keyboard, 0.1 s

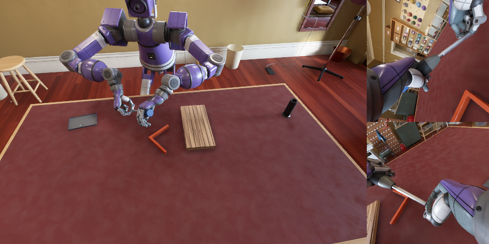R -259 700 727, 75 64 -15, -46 35 -81, 0, tips 18 41 106, 19 54 107, 6 45 63, -10 43 56. L -157 646 591, -3 83 -55, 90 26 34, 0, tips 18 -68 114, 21 -74 125, 5 -42 121, -13 -61 121. Base. Camera 789, 1 73 68, 100 -2 0

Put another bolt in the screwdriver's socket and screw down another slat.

-
